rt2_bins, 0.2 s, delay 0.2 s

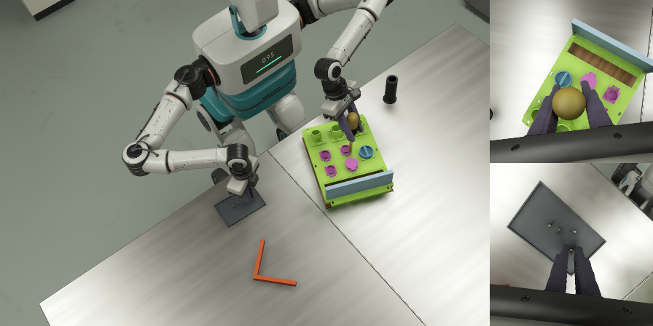R 381 -289 29, 0 0 -100, -47 88 0, 11. L 483 71 168, 36 10 -93, 26 -97 -1, 35. Base. Camera 1211 -631 1663, -49 21 -85, 58 80 -14

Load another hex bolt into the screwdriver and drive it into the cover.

0 128 128 128 128 128 128 239 128 128 128 128 128 128 208 128 128 128
